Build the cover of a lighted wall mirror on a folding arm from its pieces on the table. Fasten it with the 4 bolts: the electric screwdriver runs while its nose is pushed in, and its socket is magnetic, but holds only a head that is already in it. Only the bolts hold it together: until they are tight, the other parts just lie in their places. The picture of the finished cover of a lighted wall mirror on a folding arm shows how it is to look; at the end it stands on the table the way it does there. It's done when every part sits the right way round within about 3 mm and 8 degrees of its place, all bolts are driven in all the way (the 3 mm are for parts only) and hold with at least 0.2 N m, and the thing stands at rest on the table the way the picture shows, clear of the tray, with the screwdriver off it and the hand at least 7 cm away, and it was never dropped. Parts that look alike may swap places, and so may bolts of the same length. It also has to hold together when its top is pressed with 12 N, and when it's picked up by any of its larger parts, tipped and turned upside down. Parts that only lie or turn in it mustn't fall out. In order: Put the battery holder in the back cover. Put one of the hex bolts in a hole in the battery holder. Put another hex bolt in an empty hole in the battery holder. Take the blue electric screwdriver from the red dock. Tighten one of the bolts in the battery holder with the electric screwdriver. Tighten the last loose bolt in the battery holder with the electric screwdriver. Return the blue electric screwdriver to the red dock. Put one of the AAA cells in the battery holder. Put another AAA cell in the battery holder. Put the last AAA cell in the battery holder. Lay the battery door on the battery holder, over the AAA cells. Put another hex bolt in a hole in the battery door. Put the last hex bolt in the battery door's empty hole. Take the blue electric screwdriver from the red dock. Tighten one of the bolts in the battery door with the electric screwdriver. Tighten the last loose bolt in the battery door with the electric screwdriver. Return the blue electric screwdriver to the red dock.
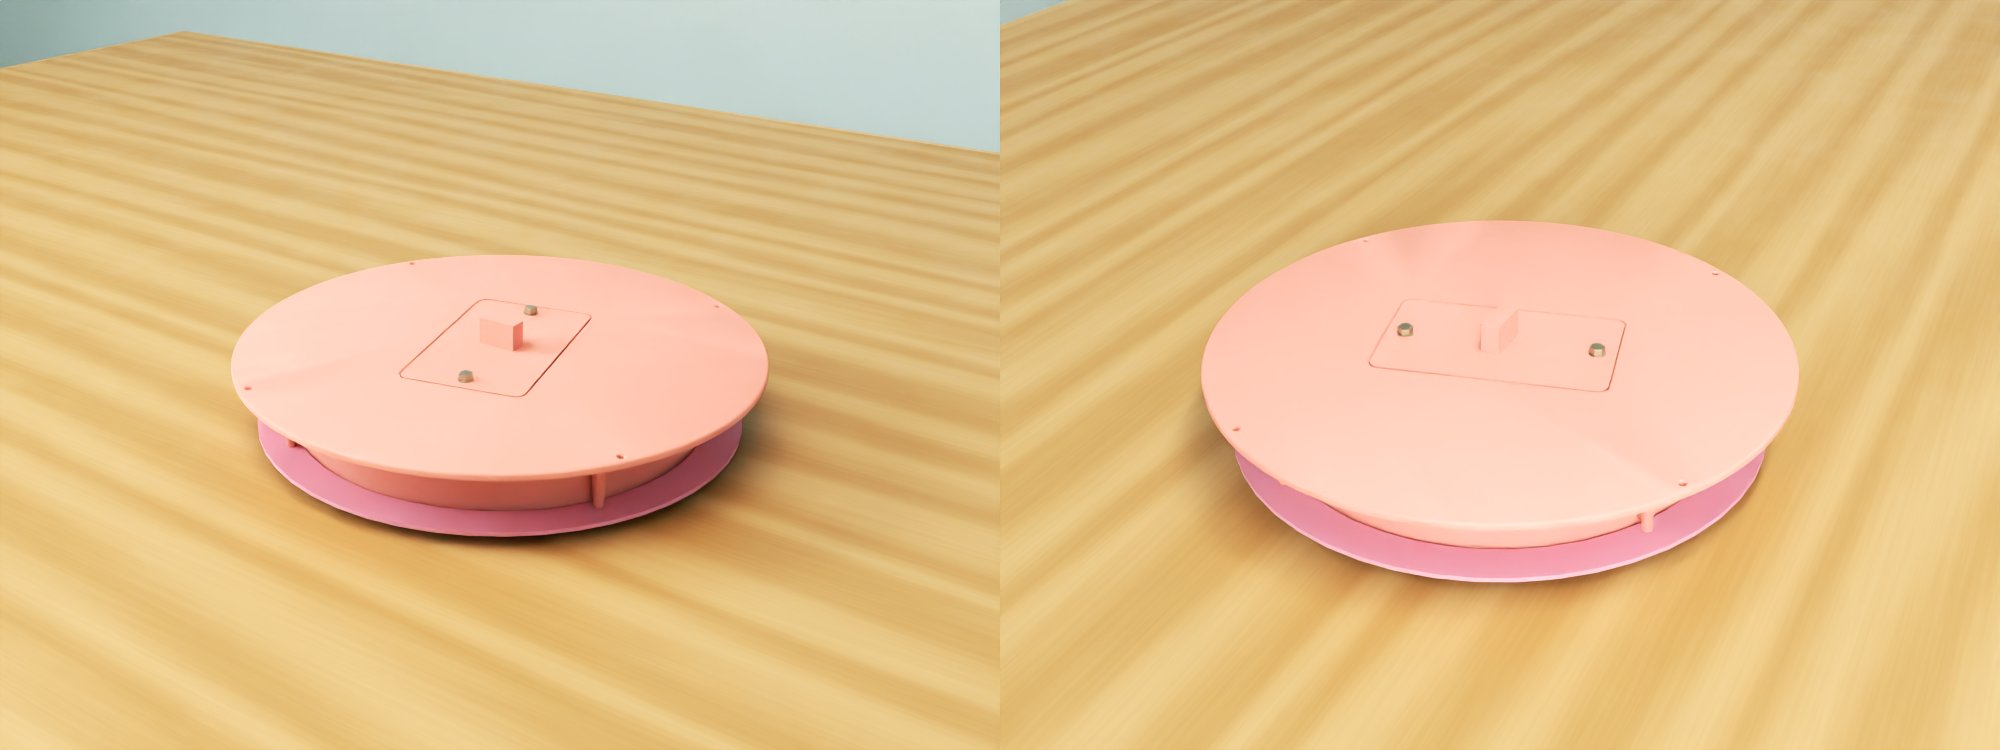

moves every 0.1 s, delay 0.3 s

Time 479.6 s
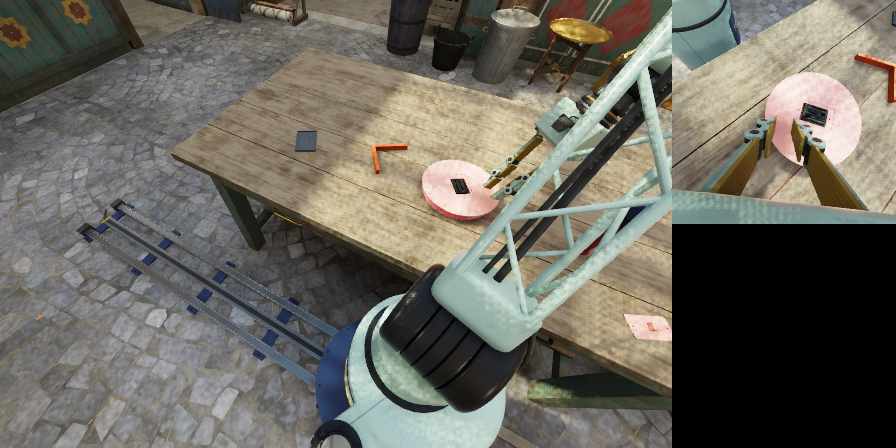C556 R617640372459591490471498596032e606466337

R535497457500485493500
R535497457500485493500
R533498459501486493500
R532500459501486493500
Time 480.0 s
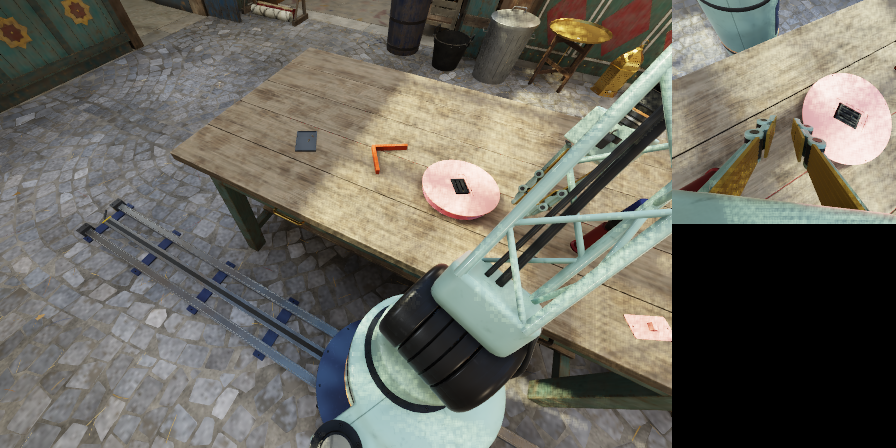C556 R630638357468594486454497589032e607461327

R532501458501485493500
R534503458501485493504
R534505458502485493500
R533507458502486493500
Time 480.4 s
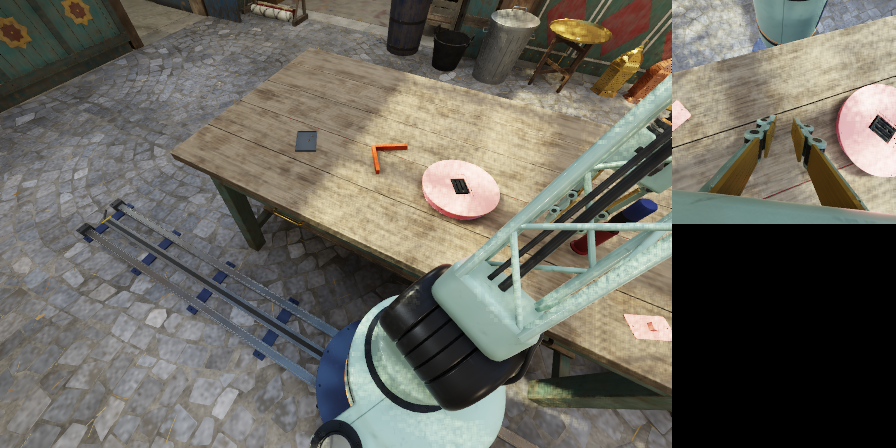C556 R643638340478596486438497578032e609458316

R533508459502486494497
R533508459503486494500
R533509459503486494500
R532510459503486494500
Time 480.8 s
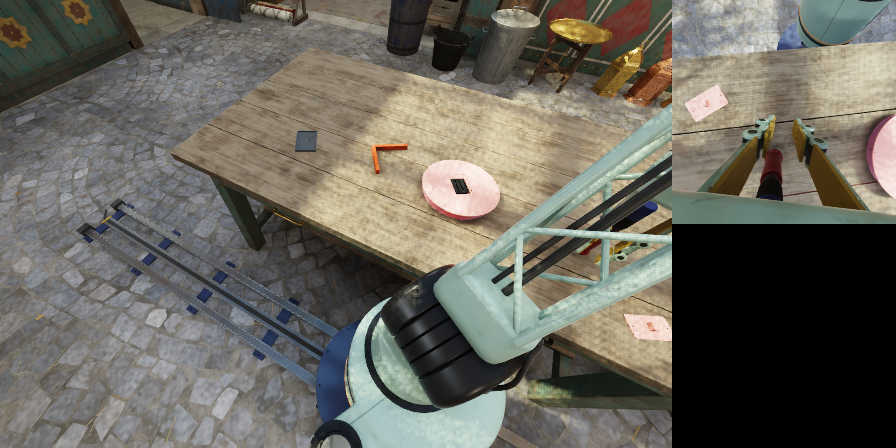C556 R657640323487598488424497564036e613457306

R532513460503486495500
R533515460504486495500
R533516461504486495500
R530515465503488496500
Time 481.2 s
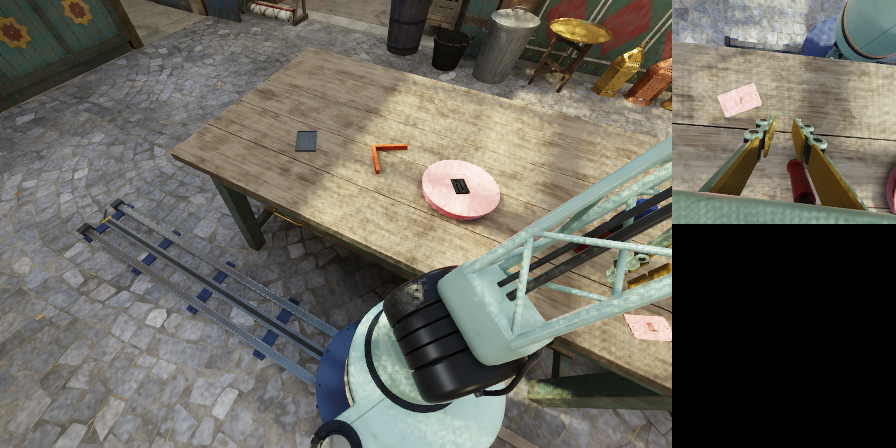C556 R672646304494600495411497546033e620459295

R524513471502490496500
R518510479502493497500
R511506486501495497500
R508504492500497498500
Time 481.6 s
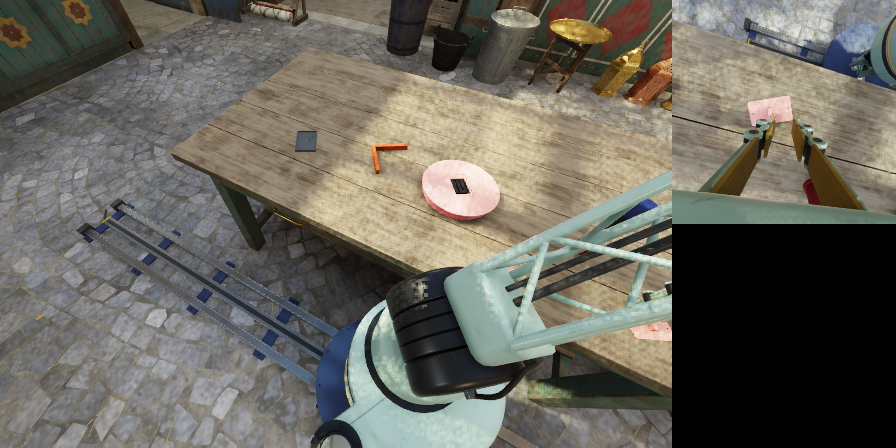C556 R682651292497600500405497532033e628463284

hold
hold
hold
hold
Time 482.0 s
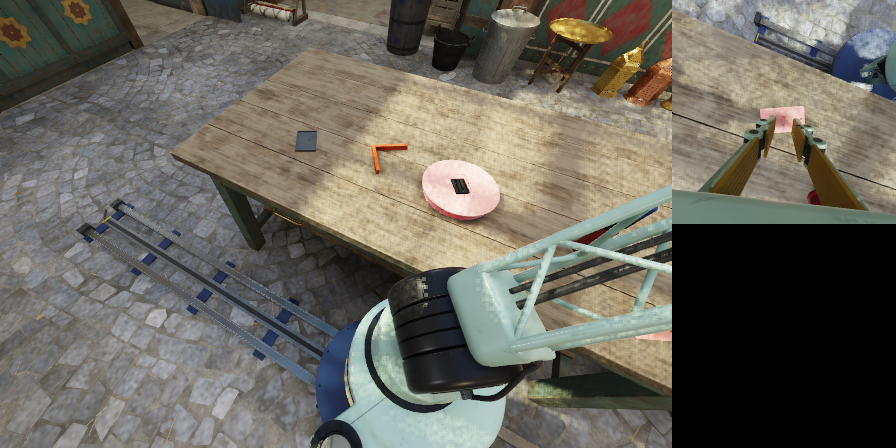C556 R686653288499600502404498527033e631465281

hold
hold
hold
hold
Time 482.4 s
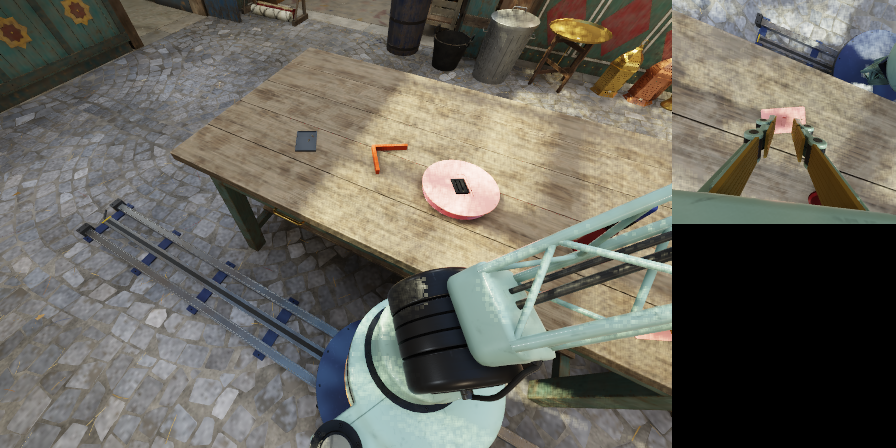C556 R686653288500600501404499527033e631464281

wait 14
R500500499500500500492
R500503499500501500500
R500506499500501500485
R500510499500501500500
R501511499500501500495
R501510499
